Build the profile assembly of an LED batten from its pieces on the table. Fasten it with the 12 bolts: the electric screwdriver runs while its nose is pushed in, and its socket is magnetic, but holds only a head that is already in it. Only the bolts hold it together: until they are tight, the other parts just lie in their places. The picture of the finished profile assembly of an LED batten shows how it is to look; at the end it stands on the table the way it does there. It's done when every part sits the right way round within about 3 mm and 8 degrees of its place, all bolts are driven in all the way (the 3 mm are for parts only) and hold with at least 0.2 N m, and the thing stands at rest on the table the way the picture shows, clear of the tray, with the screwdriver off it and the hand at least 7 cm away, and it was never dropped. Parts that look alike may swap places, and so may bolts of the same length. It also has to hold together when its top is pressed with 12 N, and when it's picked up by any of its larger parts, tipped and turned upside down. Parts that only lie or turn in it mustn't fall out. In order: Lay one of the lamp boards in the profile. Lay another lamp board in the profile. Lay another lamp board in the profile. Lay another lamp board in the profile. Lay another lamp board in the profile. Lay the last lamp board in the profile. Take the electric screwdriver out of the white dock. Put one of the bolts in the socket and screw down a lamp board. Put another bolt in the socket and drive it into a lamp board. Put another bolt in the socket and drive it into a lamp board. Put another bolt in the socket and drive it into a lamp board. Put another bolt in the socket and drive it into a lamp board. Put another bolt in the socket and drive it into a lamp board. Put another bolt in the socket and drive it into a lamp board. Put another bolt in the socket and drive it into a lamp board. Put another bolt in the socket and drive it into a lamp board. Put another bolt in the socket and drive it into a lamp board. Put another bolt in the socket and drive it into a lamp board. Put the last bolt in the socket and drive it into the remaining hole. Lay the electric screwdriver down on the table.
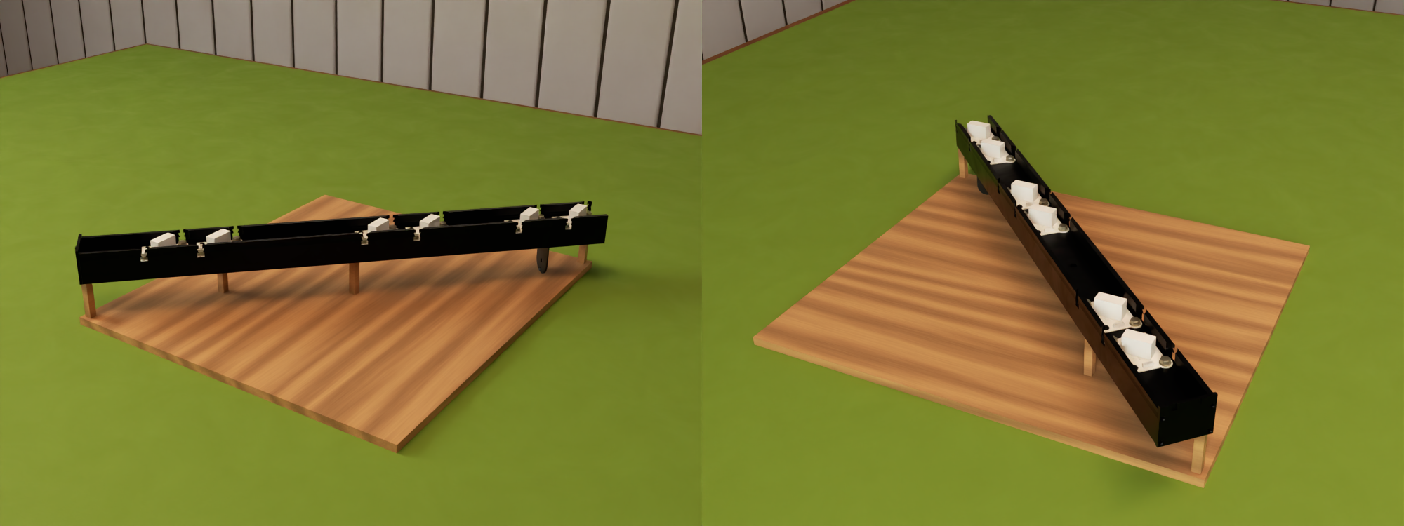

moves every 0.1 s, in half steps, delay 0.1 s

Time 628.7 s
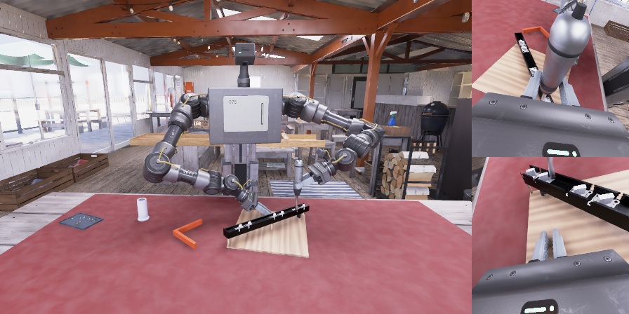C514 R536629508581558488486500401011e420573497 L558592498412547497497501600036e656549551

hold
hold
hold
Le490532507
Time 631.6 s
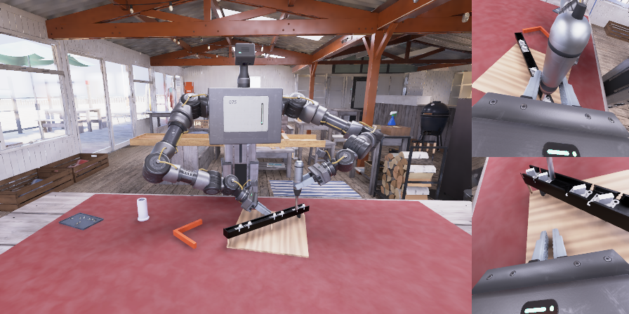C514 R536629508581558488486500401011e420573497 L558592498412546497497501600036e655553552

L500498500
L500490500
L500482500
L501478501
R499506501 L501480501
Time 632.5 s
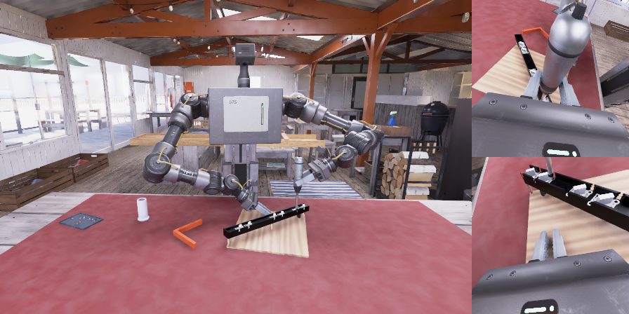C514 R536629508581558488486500401011e420573497 L558589498412547498497500600036e656552552

hold
hold
hold
hold
hold
L500498500
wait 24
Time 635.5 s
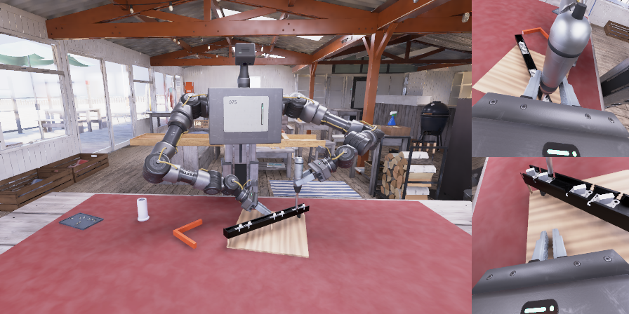C514 R536629508581558488486500401011e420573497 L558589498412547498497500600036e656552552

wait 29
R497506500
R490492501
R480472502
R465454500506506500500
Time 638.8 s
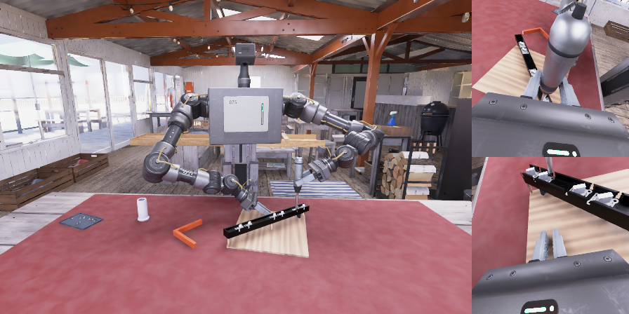C514 R534627508580559488486500401011e418572497 L558589498412547498497500600036e656552552

R449448497515512502500
R435460494531522502500
R427480491544532504500
R421496488552540504500e437456505
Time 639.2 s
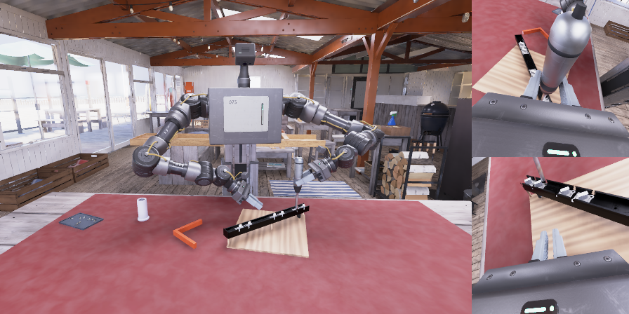C514 R522620507578562488472518406011e407564496 L558589498412547498497500600036e656552552

R421498488552542504500
R417500486552544504500
R417502486551544505500
R416502485551546505500e441454515
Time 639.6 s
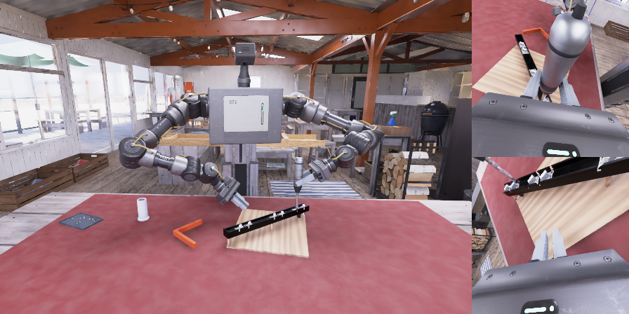C514 R505620504572568489445547431011e394555499 L558589498412547498497500600036e656552552

R418502487548546505500
R420500486548548505500
R419500485548548505500
R417502486546550507500
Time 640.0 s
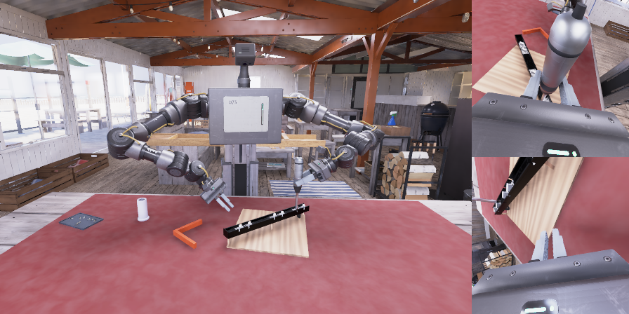C514 R489620502567574490427562471011e383547503 L558589498412547498497500600036e656552552

R417504486544550506500e453456529
R418504487544550506500
R419502485542552505500
R417502486542554505500
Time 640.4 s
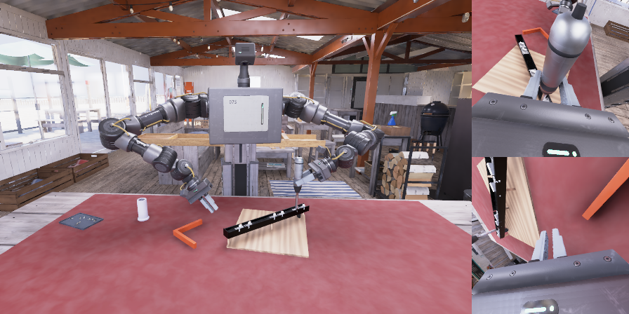C514 R473620499560579491423561517011e373539510 L558589498412547498497500600036e656552552

R414502486541554506497
R416502485539554508509
R416500485539556508500
R417500486538556506500
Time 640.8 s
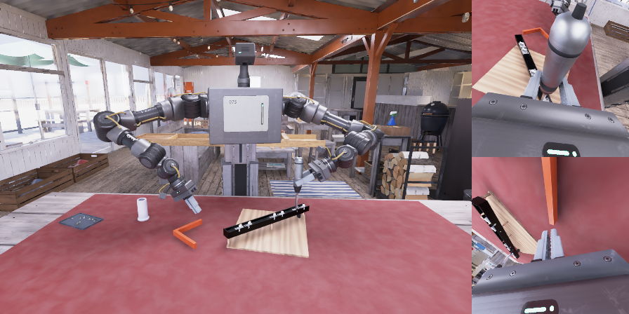C514 R456620496554584492435547560010e366532518 L558589498412547498497500600036e656552552

R417500486536558507500e474468534
R417502486534556507500
R417502486534558507497
R417502486534558507500
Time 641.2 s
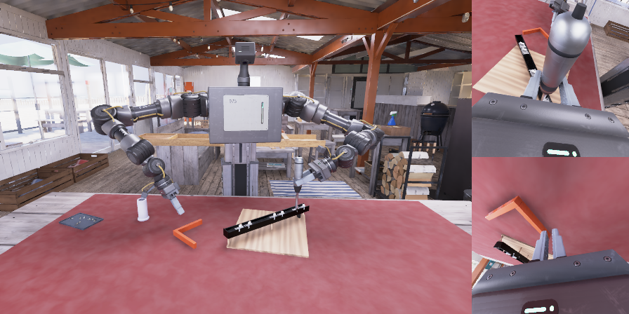C514 R439621493547588493464527589010e361527526 L558589498412547498497500600036e655551552

R419500485532560509500
R417502486531560507506
R417502486528560507500
R417502486526560508500
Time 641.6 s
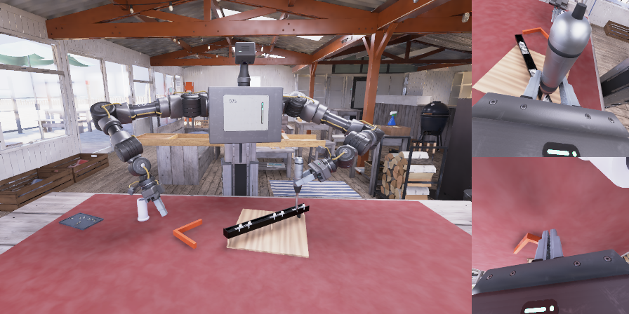C514 R423621490540592494504505600008e358524532 L558589498412547498497500600036e655551552

R417500486526562508500
R417500489526562508500
R417500489524562508500
R418500490522562510500
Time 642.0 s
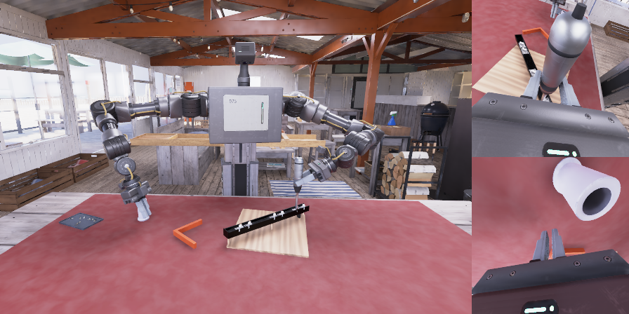C514 R404621488531595495550488586008e356523536 L558589498412547498497500600036e655551552

R417500492522564510500
R417500494521564511500
R418502502519564509500
R418500507517564509500
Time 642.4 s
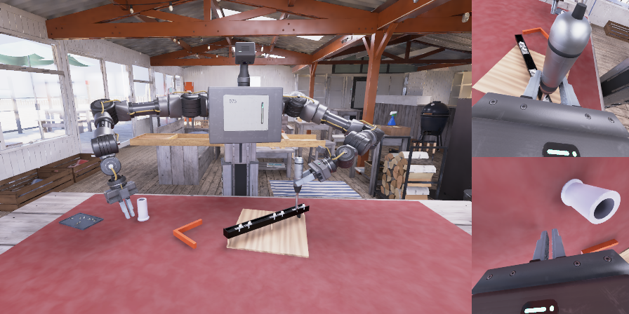C514 R387621487524597497583482553008e355522539 L558589498412547498497500600036e655551552

R419500512517564509500
R420500516515564511500
R420500522515564511500
R421500523512564511500
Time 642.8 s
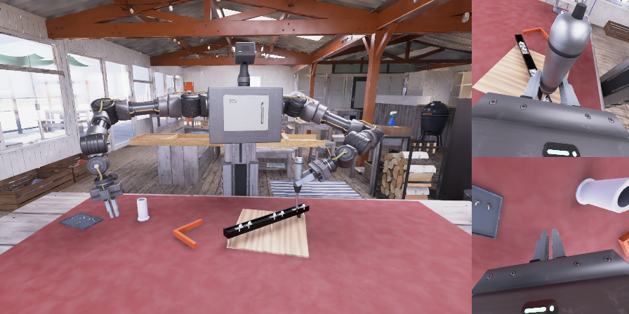C514 R373621490517599498597484516008e353521543 L558589498412547498497500600036e655551552

R420500524511566512497
R418500526508566512500
R417500527508566512500
R417500527507566510509
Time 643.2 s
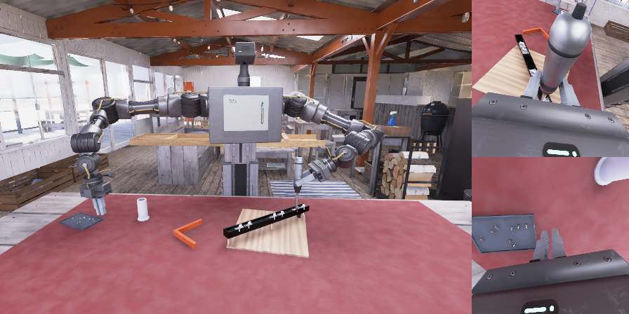C514 R357621495509600499595491469000e352519548 L558589498412547498497500600036e655551552

R420500524507566510500
R428504522504560510500
R440508517504552510500
R461518511501534507500
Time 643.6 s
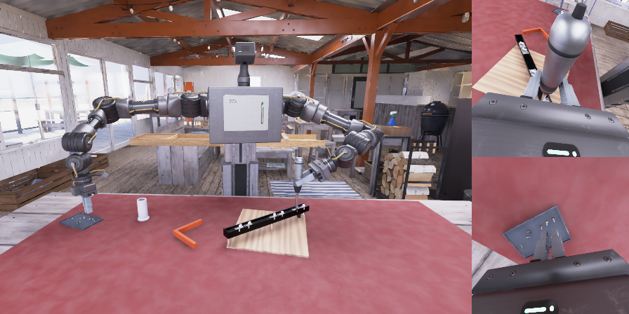C514 R342622499502600500574499433007e352519550 L558589498412547498497500600036e655551552

R480528505
R494524503
R499512501
hold
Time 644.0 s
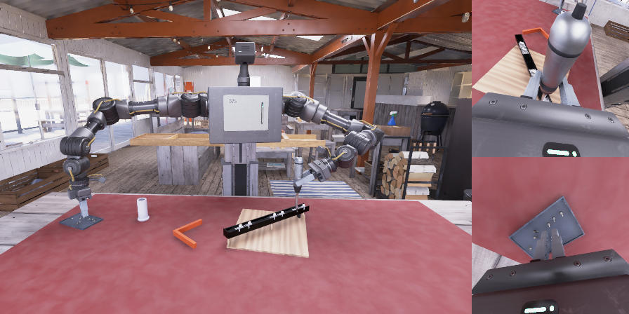C514 R340626500501600500570500428007e352520548 L558589498412547498497500600036e655551552

hold
hold
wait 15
R500502500
R500506500
